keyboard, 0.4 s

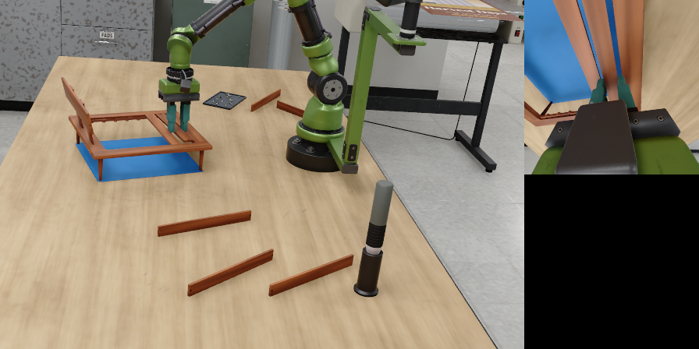R -156 657 1765, 1 100 -3, 90 0 43, 23. Camera 748, 4 40 92, 100 -10 0

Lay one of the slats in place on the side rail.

> a1 f1 w3 i1 x23
